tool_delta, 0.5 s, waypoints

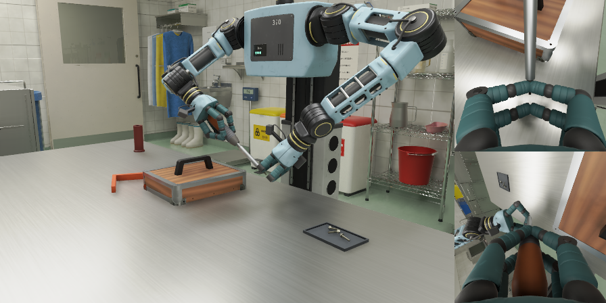R -3 195 1124, 66 65 -38, -44 74 52, 0, tips 20 -3 130, 19 7 130, -19 5 130, -19 -6 130. L 102 310 1061, -55 77 33, 51 0 86, 0, tips 19 4 109, 19 -5 109, -19 -5 108, -19 6 108. Base. Camera 366, 0 22 98, 100 1 0

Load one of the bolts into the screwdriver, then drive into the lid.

R500500501500501457500t498522484i500466475m500468475r500532476 L501500500500500500500t500495497i500510492m500509494r500491494 B500500500
